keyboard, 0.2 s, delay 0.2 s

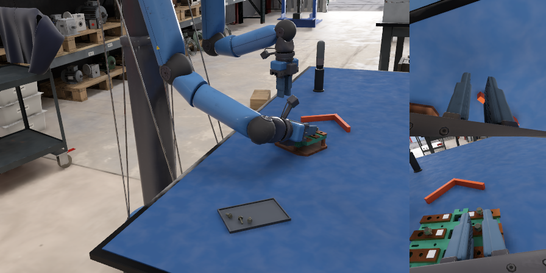R 291 491 1171, 73 28 63, 65 0 -76, 18. L 264 462 1455, 0 100 0, 82 1 57, 22. Base. Camera 559, -2 39 92, 100 6 0

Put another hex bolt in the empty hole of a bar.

R> a2 r6 s1
